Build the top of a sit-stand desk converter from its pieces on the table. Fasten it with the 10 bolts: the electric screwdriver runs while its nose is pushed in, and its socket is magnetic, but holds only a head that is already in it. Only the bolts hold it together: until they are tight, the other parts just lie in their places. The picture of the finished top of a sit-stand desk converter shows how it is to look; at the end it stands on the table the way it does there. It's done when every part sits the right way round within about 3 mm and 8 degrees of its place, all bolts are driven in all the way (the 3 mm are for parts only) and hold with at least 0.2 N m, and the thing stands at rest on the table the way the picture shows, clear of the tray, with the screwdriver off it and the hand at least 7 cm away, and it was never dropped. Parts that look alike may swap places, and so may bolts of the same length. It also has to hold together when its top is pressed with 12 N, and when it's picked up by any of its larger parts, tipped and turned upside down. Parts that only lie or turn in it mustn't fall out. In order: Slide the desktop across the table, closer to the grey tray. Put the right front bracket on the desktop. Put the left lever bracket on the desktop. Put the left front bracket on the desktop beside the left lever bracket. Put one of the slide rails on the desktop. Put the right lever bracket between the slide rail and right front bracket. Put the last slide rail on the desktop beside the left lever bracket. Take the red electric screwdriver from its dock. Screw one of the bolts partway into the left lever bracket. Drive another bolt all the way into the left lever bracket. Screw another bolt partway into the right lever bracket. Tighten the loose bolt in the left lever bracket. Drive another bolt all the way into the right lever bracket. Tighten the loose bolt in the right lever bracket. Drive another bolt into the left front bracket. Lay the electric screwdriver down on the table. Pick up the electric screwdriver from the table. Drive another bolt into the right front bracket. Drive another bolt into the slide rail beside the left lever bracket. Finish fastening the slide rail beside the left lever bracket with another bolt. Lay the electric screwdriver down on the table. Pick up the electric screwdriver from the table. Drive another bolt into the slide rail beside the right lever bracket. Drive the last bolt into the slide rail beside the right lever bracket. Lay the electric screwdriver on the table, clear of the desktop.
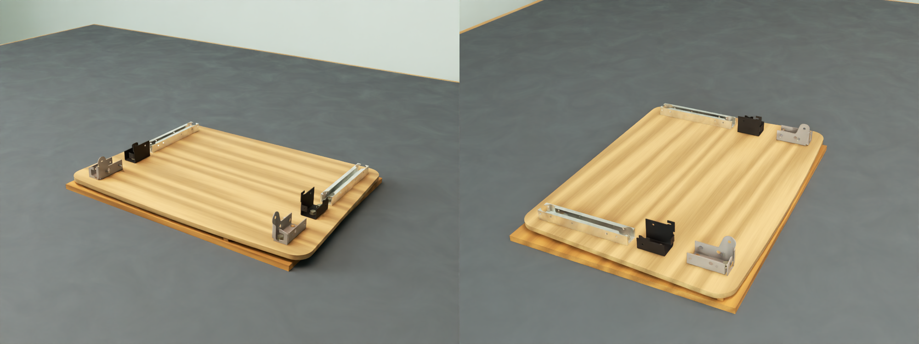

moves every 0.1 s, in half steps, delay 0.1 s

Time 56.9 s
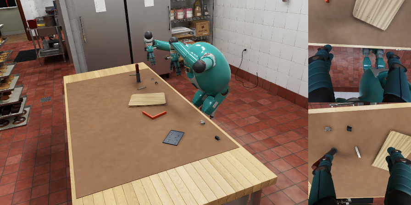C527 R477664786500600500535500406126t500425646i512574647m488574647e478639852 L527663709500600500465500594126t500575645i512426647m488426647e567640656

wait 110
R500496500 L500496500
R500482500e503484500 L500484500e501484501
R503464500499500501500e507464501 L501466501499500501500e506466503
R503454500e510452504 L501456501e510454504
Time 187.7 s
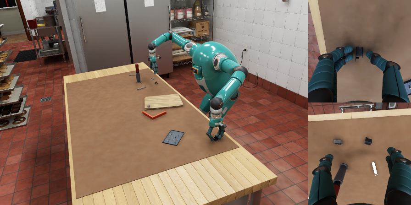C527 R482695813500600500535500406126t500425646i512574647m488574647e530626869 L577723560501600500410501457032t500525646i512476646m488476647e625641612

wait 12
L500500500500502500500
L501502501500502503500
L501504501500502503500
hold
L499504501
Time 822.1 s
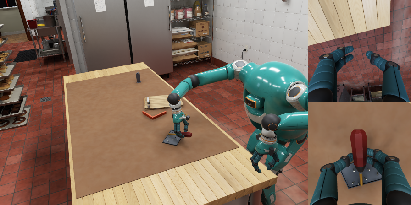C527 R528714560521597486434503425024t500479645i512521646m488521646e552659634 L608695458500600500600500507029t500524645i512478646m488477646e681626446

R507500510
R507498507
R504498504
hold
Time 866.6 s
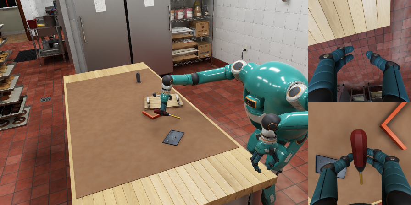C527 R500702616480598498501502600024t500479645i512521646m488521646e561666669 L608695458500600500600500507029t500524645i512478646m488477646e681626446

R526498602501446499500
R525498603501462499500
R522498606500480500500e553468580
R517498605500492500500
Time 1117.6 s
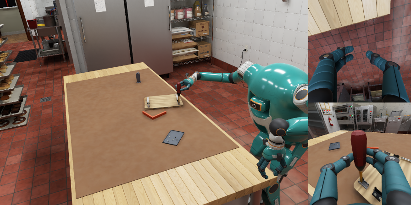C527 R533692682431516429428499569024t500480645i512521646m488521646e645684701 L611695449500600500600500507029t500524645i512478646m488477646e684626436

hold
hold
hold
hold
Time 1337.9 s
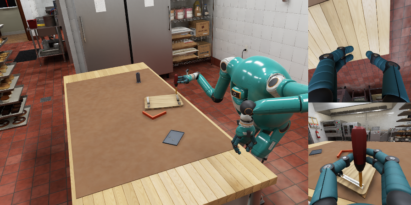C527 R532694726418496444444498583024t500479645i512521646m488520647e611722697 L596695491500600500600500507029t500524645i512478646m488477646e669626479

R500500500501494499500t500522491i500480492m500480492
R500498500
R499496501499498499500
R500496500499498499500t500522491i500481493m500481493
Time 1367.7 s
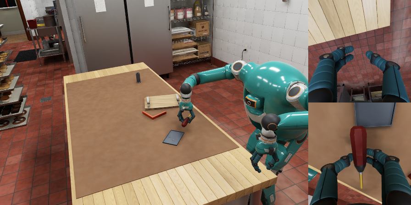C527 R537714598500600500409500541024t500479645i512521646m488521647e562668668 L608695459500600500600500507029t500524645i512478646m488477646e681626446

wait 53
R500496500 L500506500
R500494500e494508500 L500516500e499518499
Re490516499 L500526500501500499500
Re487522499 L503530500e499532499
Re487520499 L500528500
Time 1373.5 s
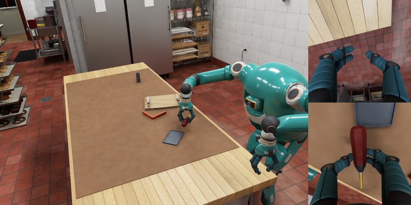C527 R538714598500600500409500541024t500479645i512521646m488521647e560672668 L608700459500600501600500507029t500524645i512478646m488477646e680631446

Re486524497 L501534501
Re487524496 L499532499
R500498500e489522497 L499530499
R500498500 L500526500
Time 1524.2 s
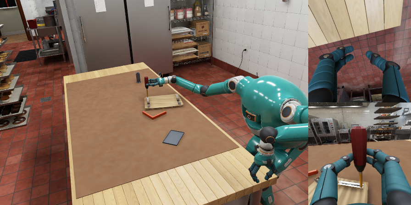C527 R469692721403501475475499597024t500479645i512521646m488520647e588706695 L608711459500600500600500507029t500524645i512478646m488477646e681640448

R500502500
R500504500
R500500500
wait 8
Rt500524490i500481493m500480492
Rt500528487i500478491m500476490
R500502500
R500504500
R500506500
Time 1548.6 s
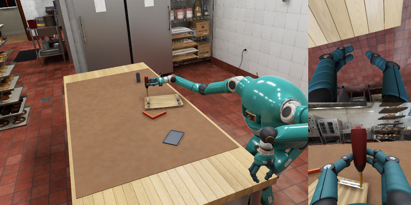C527 R469692721405500469469499595024t500479646i512521646m488520647e584702695 L608711459500600500600500507029t500524645i512478646m488477646e681640448

R500502500
hold
R501502499
hold
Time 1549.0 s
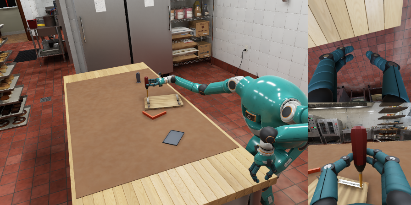C527 R469693721405500469469499595024t500479646i512521646m488520647e584703695 L608711459500600500600500507029t500524645i512478646m488477646e681640448

R500502500
hold
R500502500
hold
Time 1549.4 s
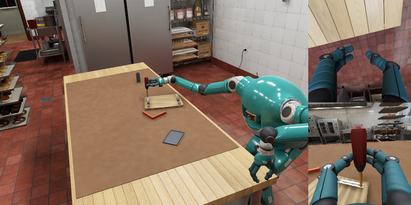C527 R469693721405500469469499595024t500479646i512521646m488520647e584703695 L608711459500600500600500507029t500524645i512478646m488477646e681640448

R500498500
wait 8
R500500500t500526487i500480492m500479492
Rt500529486i500478491m500477491
R500504500
R500506500t500529486
R500508500
hold
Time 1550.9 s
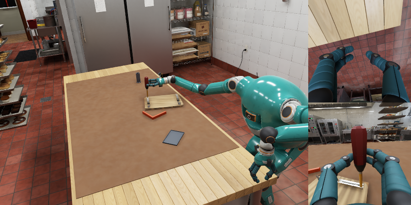C527 R469693721405500469469498595024t500480645i512521646m488520647e584703695 L608711459500600500600500507029t500524645i512478646m488477646e681640448

R500508500
hold
R500508500
R500510500
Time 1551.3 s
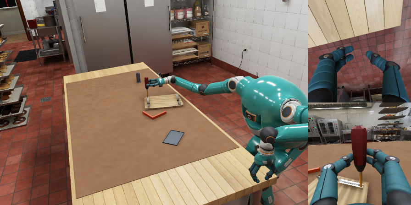C527 R469693721405500469469498595024t500480645i512521646m488520647e584703695 L608711459500600500600500507029t500524645i512478646m488477646e681640448

hold
hold
hold
hold
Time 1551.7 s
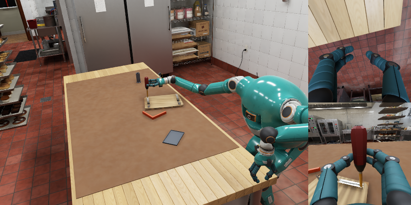C527 R469693721405499469469498595024t500480645i512521646m488520647e584703695 L608711459500600500600500507029t500524645i512478646m488477646e681640448

hold
R500510500
hold
hold
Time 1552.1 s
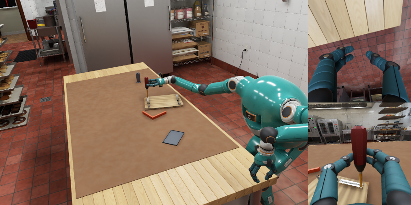C527 R470693721405499469469498595024t500480645i512521646m488520647e584703694 L608711459500600500600500507029t500524645i512478646m488477646e681640448

R500510500
R500512500
hold
hold
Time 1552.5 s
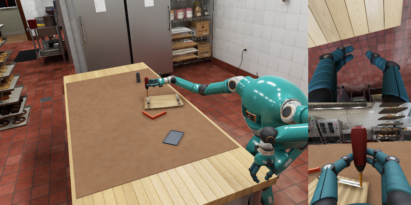C527 R470693721405499469469498595024t500480645i512521646m488520647e584703694 L608711459500600500600500507029t500524645i512478646m488477646e681640448

R500512500i500477491
R499514501t500526488i500474489m500473488
Rt500524489i500473488
Rt500526488m500474489
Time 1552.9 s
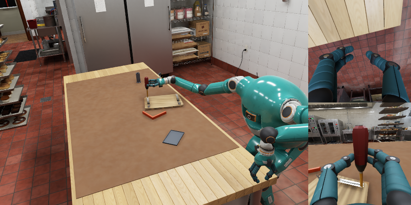C527 R470694721405499468468498595024t500481645i512522646m488521647e584703694 L608711459500600500600500507029t500524645i512478646m488477646e681640448

R500514500t500527487i500476490m500475490
Rm500476490
hold
hold
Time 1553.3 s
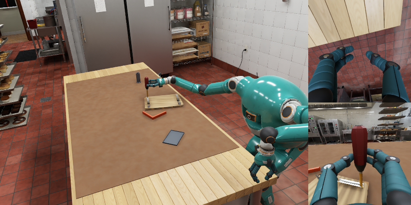C527 R470694721405499468468498595024t500480645i512522646m488521647e584703694 L608711459500600500600500507029t500524645i512478646m488477646e681640448

hold
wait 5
Rt500527488i500477491
R500510500500498497500t500525489i500478492m500477491
R500506500500496497500t500524489i500479492m500478491
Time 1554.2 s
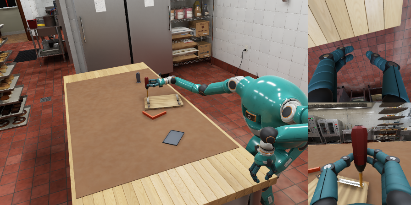C527 R470694721405499468468498595024t500480645i512521646m488521647e584703694 L608711459500600500600500507029t500524645i512478646m488477646e681640448

R500502500500494500500t500524490
R500500500t500523490i500480492m500479492
R499498501499498499500
R499496501500498497500i500481493m500480492
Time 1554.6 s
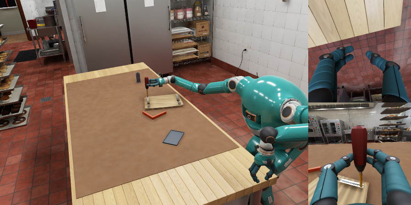C527 R470693721406499465466498594024t500480645i512521646m488521647e583701695 L608711459500600500600500507029t500524645i512478646m488477646e681640448

R500494500
R500492500500498500500
R500492500499496501500
R500492500500496503500
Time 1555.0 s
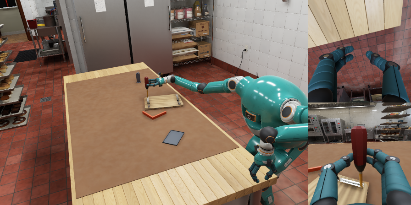C527 R470693721407501464464499593024t500480645i512521646m488521647e582699695 L608711459500600500600500507029t500524645i512478646m488477646e681640448

R500492500501496501500
R500494500500496500500
R501498499500496500500
R500498500500496500500
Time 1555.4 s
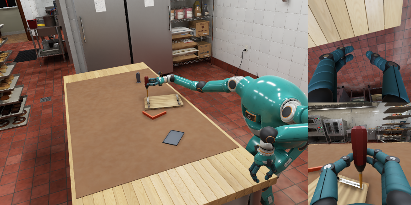C527 R470692721408500461461498592024t500480645i512521646m488521647e580695695 L608711459500600500600500507029t500524645i512478646m488477646e681640448

R500492500500500500500t500522491
R500482500500504500500
R501480499
R501482499m500481493
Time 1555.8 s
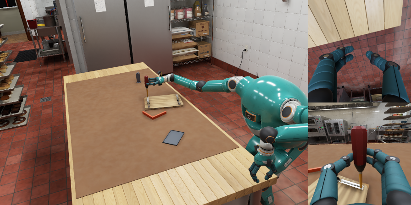C527 R470689721408500461461498592024t500479645i512521646m488520647e581696695 L608711459500600500600500507029t500524645i512478646m488477646e681640448

R500488500t500523490
hold
hold
hold
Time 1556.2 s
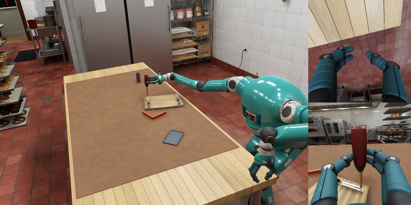C527 R470688721408500461461498592024t500479645i512521646m488520647e581695695 L608711459500600500600500507029t500524645i512478646m488477646e681640448

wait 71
R501484499
R501466499
R503460477
R507468448501500499500
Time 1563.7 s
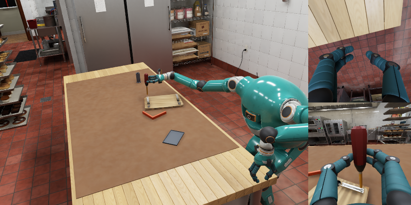C527 R470683720408500462462498592024t500479645i512521646m488520647e582696696 L608711459500600500600500507029t500524645i512478646m488477646e681640448

R511482424
R514490409499500499500
R514496409499500499500
R514498415
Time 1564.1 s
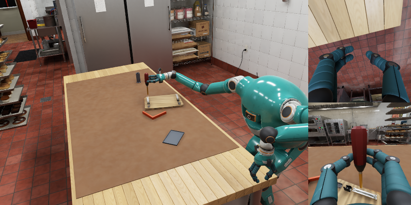C527 R472680703408501462462499592024t500479645i512521646m488520647e591707697 L608711459500600500600500507029t500524645i512478646m488477646e681640448

R510498422500502500500e530520507
R505498429500508500500i500482494
R503498438501510501500
R503500443500512500500
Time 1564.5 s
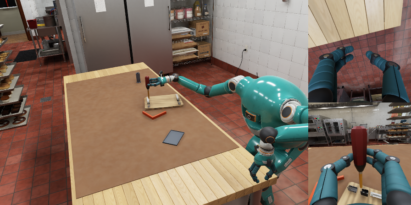C527 R474680686406502466466499594024t500479645i512521646m488520647e597710699 L608711459500600500600500507029t500524645i512478646m488477646e681640448

R503502449500514500500
R503502458499512501500
R501506473499508501500
R500514489
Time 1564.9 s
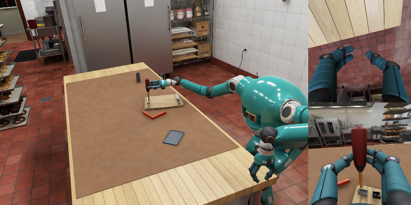C527 R474681676403501475475499597024t500479645i512521646m488520647e597714696 L608711459500600500600500507029t500524645i512478646m488477646e681640448

R501512496
hold
hold
hold
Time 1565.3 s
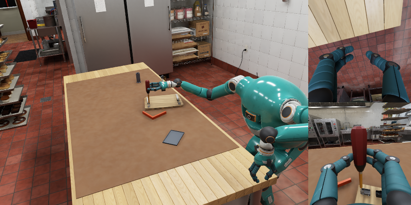C527 R474683676403501475475499597024t500479645i512521646m488520647e598715696 L608711459500600500600500507029t500524645i512478646m488477646e681640448

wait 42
R499502501
R497506503500502500500
R497514503
R499520501
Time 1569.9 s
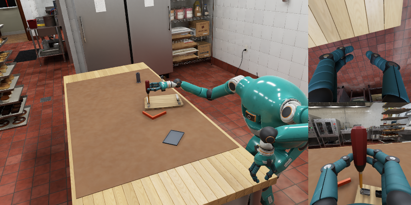C527 R474684676403501476476499597024t500479645i512521646m488520647e598716695 L608711459500600500600500507029t500524645i512478646m488477646e681640448

R499524501
R500522500
R501518499
R500512500
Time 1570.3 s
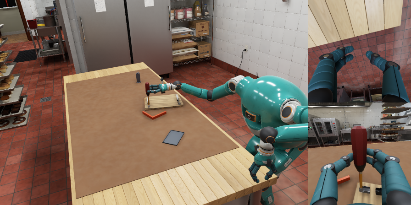C527 R473689676403501476476499597024t500479645i512521646m488520647e599718695 L608711459500600500600500507029t500524645i512478646m488477646e681640448

R500508500
hold
hold
hold
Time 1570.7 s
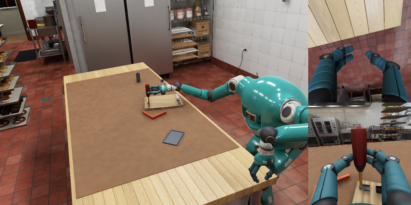C527 R473691676403501476476499597024t500479645i512521646m488520647e600718695 L608711459500600500600500507029t500524645i512478646m488477646e681640448

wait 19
R503498500
hold
R503500500
hold
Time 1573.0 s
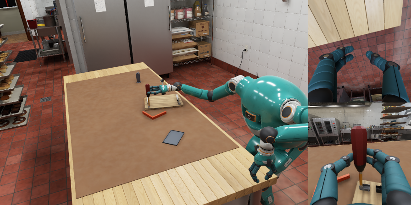C527 R474691676403501476476499597024t500479645i512521646m488520647e600718695 L608711459500600500600500507029t500524645i512478646m488477646e681640448

R500502500
R500502500
R500502500
R500504500
R500500500
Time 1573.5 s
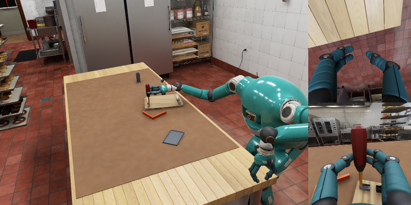C527 R474691676403501476476499597024t500479645i512521646m488520647e600718695 L608711459500600500600500507029t500524645i512478646m488477646e681640448

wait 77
Rm500480492
hold
hold
Rt500523491
hold
hold
hold
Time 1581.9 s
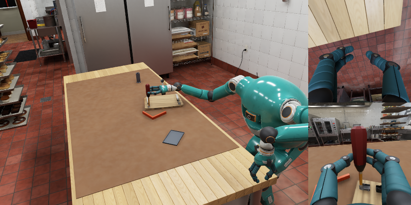C527 R474691676403501476476499597024t500479646i512521646m488520646e600718695 L608711459500600500600500507029t500524645i512478646m488477646e681640448

hold
Rt500523490
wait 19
Rm500481493
hold
hold
hold
hold
hold
hold
hold
hold
hold
R500498500
hold
R497496500
hold
hold
hold
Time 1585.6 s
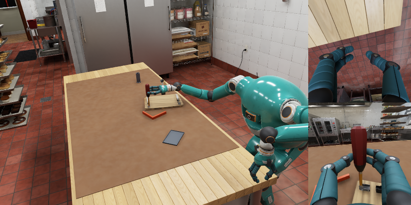C527 R473691676403501476476499597024t500479646i512521646m488520646e600718695 L608711459500600500600500507029t500524645i512478646m488477646e681640448

R501500499
hold
R500502500
R500502500
R500502500
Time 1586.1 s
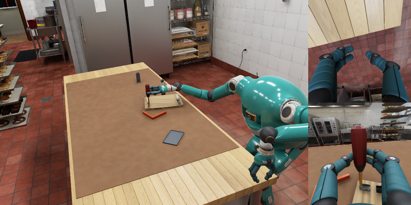C527 R473691676403501476476499597024t500479646i512521646m488520646e600718694 L608711459500600500600500507029t500524645i512478646m488477646e681640448

R500502500
R500502500
R500502500
R501502501
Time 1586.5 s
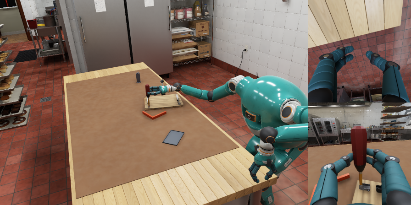C527 R473692676403501476476499597024t500479646i512521646m488520646e600718694 L608711459500600500600500507029t500524645i512478646m488477646e681640448

R501502501
R500502500
R501502499
R501504499
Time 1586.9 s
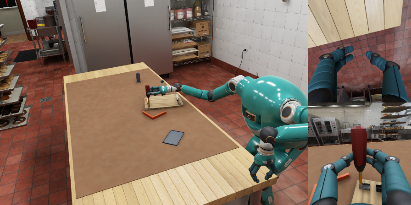C527 R473692676403501476476499597024t500479646i512521646m488520646e600718694 L608711459500600500600500507029t500524645i512478646m488477646e681640448

R500500500
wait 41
Rt500524489i500482493
Rt500529486i500479492m500477491
R500504500
R500506500i500478491
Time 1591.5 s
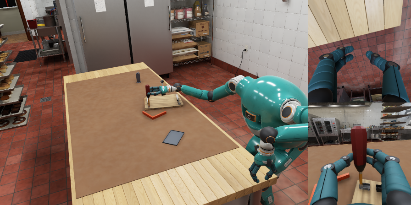C527 R473692676403501476476499597024t500480645i512521646m488520646e600718694 L608711459500600500600500507029t500524645i512478646m488477646e681640448

R500508500
hold
hold
R500508500
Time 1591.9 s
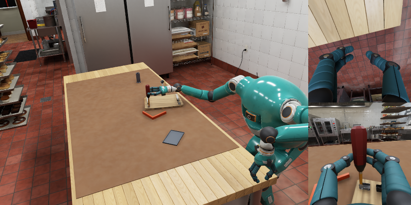C527 R474693676403501476476499597024t500480645i512521646m488520646e600719694 L608711459500600500600500507029t500524645i512478646m488477646e681640448

hold
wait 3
R500510500
hold
hold
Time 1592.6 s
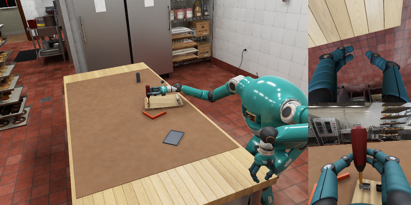C527 R474693676403500476476499597024t500480645i512521646m488520646e600719694 L608711459500600500600500507029t500524645i512478646m488477646e681640448

R497508500
hold
R499508501
hold
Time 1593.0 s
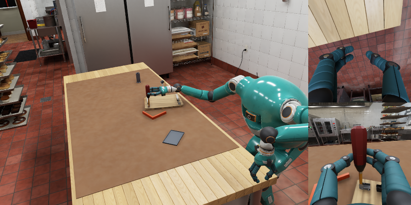C527 R473693676403500476476499597024t500480645i512521646m488520646e600719694 L608711459500600500600500507029t500524645i512478646m488477646e681640448

R500510500
hold
hold
hold
hold
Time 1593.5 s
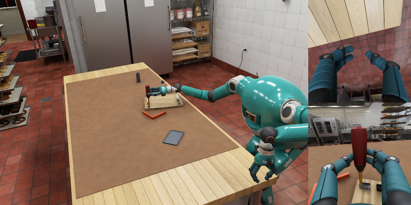C527 R473693676403500476476499597024t500480645i512521646m488520646e600719694 L608711459500600500600500507029t500524645i512478646m488477646e681640448

hold
R499508501
hold
hold
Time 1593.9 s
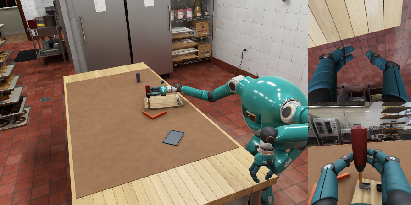C527 R473693676403500476476499597024t500480645i512521646m488520646e600719694 L608711459500600500600500507029t500524645i512478646m488477646e681640448

R500508500
hold
R500510500
hold
